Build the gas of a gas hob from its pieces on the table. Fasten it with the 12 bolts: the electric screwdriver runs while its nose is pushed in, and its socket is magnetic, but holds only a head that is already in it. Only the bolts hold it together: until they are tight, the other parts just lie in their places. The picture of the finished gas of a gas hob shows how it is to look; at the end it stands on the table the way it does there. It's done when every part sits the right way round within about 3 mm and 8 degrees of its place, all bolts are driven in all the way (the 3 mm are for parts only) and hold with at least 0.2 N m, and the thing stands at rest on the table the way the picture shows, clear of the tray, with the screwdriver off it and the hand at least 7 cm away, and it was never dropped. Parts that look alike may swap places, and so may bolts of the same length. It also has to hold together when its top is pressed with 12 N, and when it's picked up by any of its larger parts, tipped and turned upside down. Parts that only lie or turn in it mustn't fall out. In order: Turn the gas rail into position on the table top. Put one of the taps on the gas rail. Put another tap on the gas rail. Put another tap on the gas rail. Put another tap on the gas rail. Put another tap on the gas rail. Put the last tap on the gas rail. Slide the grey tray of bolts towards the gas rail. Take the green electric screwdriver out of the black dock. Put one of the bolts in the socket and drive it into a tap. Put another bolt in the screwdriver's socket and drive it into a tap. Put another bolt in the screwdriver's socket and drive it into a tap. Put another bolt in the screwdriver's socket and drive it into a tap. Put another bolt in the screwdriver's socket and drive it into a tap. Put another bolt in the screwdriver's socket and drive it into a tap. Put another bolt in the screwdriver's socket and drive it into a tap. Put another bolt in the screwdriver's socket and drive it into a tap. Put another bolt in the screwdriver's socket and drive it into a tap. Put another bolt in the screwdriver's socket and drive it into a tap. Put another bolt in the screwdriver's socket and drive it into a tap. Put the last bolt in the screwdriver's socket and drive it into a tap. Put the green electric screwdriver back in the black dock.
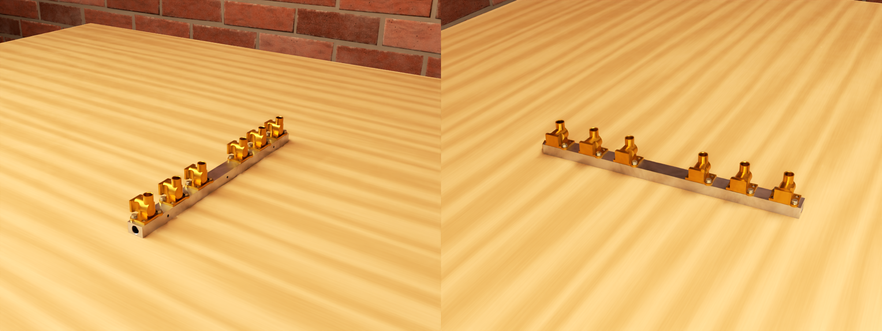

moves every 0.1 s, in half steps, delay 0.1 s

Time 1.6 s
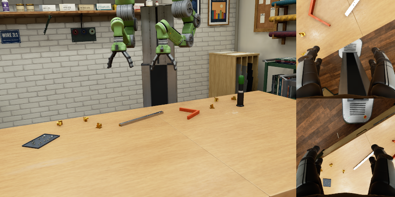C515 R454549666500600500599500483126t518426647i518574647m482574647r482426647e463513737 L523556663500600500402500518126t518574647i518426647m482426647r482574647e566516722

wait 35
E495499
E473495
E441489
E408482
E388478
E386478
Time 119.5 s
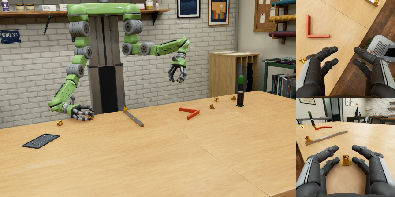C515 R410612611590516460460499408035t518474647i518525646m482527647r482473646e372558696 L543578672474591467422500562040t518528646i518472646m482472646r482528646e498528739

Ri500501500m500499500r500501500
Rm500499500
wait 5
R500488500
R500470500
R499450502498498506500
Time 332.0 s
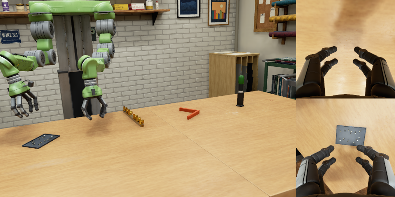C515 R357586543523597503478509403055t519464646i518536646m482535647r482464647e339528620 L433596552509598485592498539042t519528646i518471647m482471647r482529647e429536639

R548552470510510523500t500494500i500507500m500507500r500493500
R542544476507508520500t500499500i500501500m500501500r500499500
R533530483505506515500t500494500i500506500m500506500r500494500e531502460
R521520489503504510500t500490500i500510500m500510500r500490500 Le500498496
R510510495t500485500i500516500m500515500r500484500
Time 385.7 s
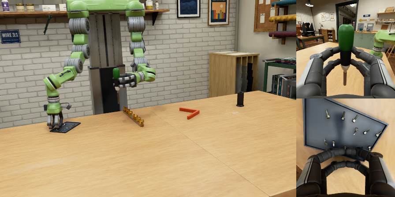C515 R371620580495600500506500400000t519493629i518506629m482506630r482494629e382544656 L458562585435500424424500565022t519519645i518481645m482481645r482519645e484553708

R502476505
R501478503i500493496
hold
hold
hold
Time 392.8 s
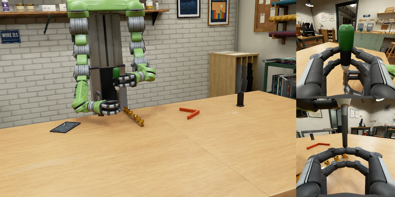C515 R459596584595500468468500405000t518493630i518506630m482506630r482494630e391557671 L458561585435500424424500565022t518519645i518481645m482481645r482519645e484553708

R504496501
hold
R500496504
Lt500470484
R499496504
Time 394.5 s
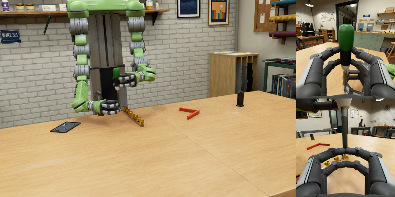C515 R459595584595500468468500405000t518493630i518506630m482505629r482495629e391557671 L458561585435500424424500565022t518519645i518481645m482481645r482519645e484553708

R501490503
hold
Ri500472474
R500494500
R499496502t500517487i500473476m500475480r500525480
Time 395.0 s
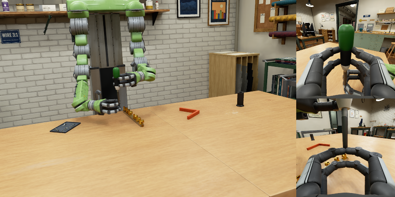C515 R459595584595500468468500405000t518494630i518506630m482505629r482495629e391557672 L458561585435500424424500565022t518519645i518481645m482481645r482519645e484553708

R501498503t500516488i500474478
R501500503t500515489i500476480m500477483r500523483
R501500503t500513491i500478483m500480486r500520486
Rt500510493i500482486m500483489r500517489
Rt500508495i500485489m500487492r500513492
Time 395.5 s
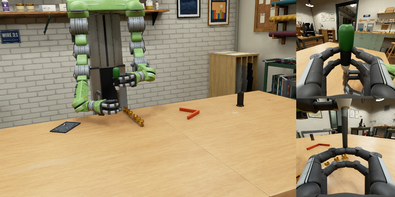C515 R459595584595499468468500405000t518494630i518506630m482505629r482495629e391557671 L458561585435500424424500565022t518519645i518481645m482481645r482519645e484553708

Rt500505496i500489492m500490494r500510494
Rt500503498i500493495m500494497r500506497
Rt500502499i500494496m500496498r500504498
Rt500502499
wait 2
Ri500495497
Rt500501500i500498499m500498499r500502499
Rt500499500i500501500m500501500r500499500
hold
Rt500498500i500502500m500502500r500498500
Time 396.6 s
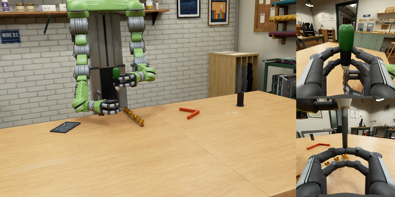C515 R459595584595500468468500405000t518493630i518507631m482507631r482493631e391557671 L458561585435500424424500565022t518519645i518481645m482481645r482519645e484553708

Rt500497500i500503500m500502500r500498500
Rt500495500i500505500m500504500r500496500
Rt500493500i500510500m500508500r500492500
Ri500511500
Ri500510500
Ri500503500
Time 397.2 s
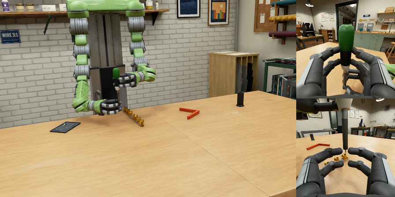C515 R459595584595499468468500405013t518485630i518515630m482514631r482486630e391557671 L458562585435501424424500565022t518519645i518481645m482481645r482519645e484553708

Ri500499500
Rt500499500m500501500r500499500
R496508505t500493500i500504500m500506500r500494500
R489520506t500498500i500500501m500501500r500499500
R484524507t500494500i500505500m500506500r500494500
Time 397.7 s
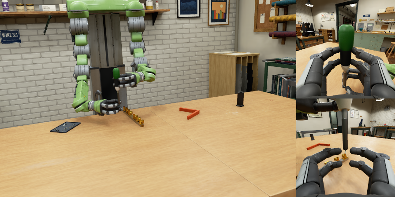C515 R459596585595500468468500405019t518483630i518518630m482517631r482483631e391557671 L458562585435500424424500565022t518519645i518481645m482481645r482519645e484553708

R487522506t500492500i500508500m500509500r500491500
R492514503
Ri500506500
hold
hold
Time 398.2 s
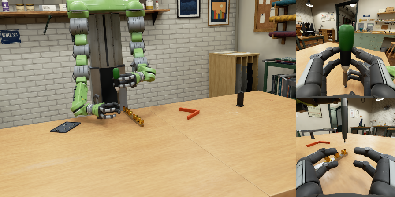C515 R456600585595499468468500405038t518473630i518527630m482527631r482473631e390558670 L458561585435500424424500565022t518519645i518481645m482481645r482519645e484553708

hold
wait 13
R494498504 L501498509500502500500
R484498507 L501500520498506499500
R477500510 L503502537498510499500
R474498511t500502500m500499500r500501500 L500502554496516499500
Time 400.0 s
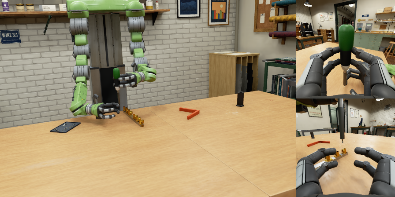C515 R454601586595500468468500405040t518472630i518528631m482528631r482472631e389558670 L458562587433500426426500567022t518519645i518481645m482481645r482519645e484553709

R477498510493498506500t500503500i500498499m500498499r500502499 L500502566496520499500
R481498505484496513500t500505499i500494498m500494498r500506498 L501504574497524497500
R480502503471492525500t500510496i500486494m500486494r500514494 L503508576497526497500
R473502502455488538500t500515493i500477489m500477488r500523488 L504508577495526496500
R465500501445486547500t500514493i500479489m500479489r500521489 L504508577495526496500
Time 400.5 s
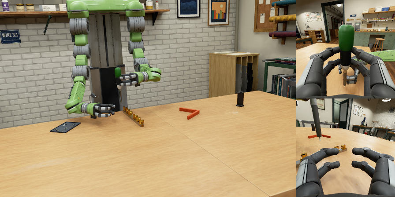C515 R448601587595508471473481406022t518480628i518519627m482519627r482481627e387558672 L458564606420500440440504580022t518519645i518481645m482481645r482519645e485555716

R460498504439484551500t500514494i500481490m500481490r500519490 L504508579496528499500
R457496505438480553500t500508499i500491499m500491499r500509499 L504506579496528499500
R460498504438476553500t500510498i500489498m500486495r500514496 L502508578497528497500
R463502503439470551500t500509498i500490498m500488496r500512497 L500506577495526496500
R463502501442466550500t500511496i500488495m500485493r500514494 L500508577497526497500
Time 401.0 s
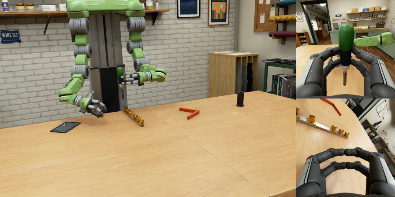C515 R438602588590537475510429430000t518493626i518505624m482506625r482494624e386558677 L459566626409502459460509591022t518519645i518481645m482481645r482519645e485555721

R463500501444464549500t500495505i500507506m500506506r500493506 L501508575497526497500
R463500501450464547500t500494504i500507505m500506505 L498512572496526499500
R465500501452458546500 L498522559496522499500
R465502501452452546500 L498536544498518499500
R465502501454448546500r500499500 L501540526498512499500m499544471r499457474
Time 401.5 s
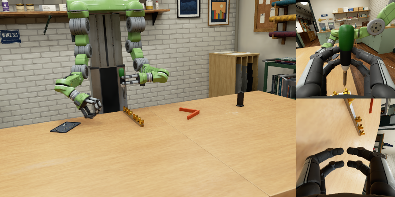C515 R427604588576562480560422482007t518488630i518511630m482511631r482488631e385557677 L459571644403503478478512597022t518519645i518481645m482481645r482519645e484555725

R463502503457444545500m500501500 L499542513i499544470m499544471r499457474
R461500500462442543500 L500536504i499544470m499544471r499457474
R463500501467442541500 L499526502i499544470m499544471r499457474
R467500502470440540500 L499514502m499544471r499457474
R467500507471436540500
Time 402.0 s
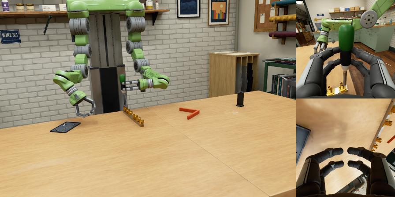C515 R417605588555582488578454543008t518488631i518512630m482512631r482488630e385556673 L459580646402503482482513598022t518519645i518481645m482481645r482519645e485557723

R466498506474432539500
R463502503479428537500 Li499544471
R463504501482426536500 Li499544471m499544472
R463504501486424535500 Li499544471m499544472
R465502501489424534500 Li499544471m499544472
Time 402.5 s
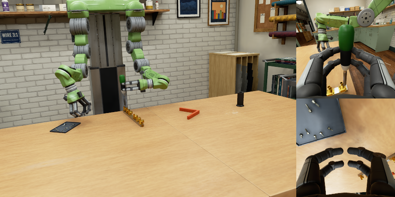C515 R407607588530595496543490590008t518488631i518512630m482512631r482488630e387554668 L458580646402503482482513598022t518519645i518481645m482481645r482519645e485557723

R466504504491426533500 Lt501470484i499544471r499457475
R474514507493440529500 Li499544471m499544472r499457475
R483528504495460519500 Li499544470m499544471r499457474
R492536503498478510500 Li499544471m499544472r499457474
R497532501 Li499544471m499544472r499456474
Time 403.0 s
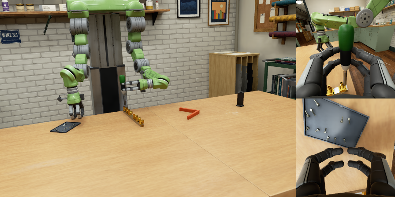C515 R399612589507600500491500600008t518488631i518512630m482512631r482488630e389555666 L459580646402503482482513598022t519519645i518481645m482481645r482519646e485557723

R501520503497498501500 Li499544471m499544472r499456474
R501508503497500501500 Li499544471m499544472r499456474
Li499544471m499544472r499456474
R499498502 Li499544471m499544472r499456474
Li499544471m499544472r499456474
Li499544471m499544472r499456474
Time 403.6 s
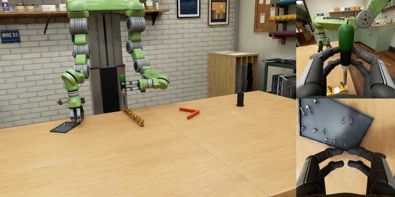C515 R399615589506600499490501600008t518488631i518512630m482512631r482488630e389556666 L458580646402503482482513598022t519519645i518481645m482481645r482519646e485557723

Li499544471m499544472r499456474
Li499544471m499544472r499456474
Lm499544472r499456474
Lm499544472r499456474
Lm499544472r499456474
Lr499456474
Lr499456474
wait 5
L499502502
L499512504
L499516504
L499516504
L501510503
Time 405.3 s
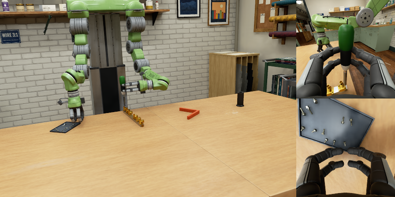C515 R399615589506600499490501600008t518488631i518512630m482512631r482488630e389556666 L458583646402503482482513598022t519519645i518481645m482481645r482519646e485557723

hold
hold
L499498502
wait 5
Lr500456473
Lt499470484
hold
hold
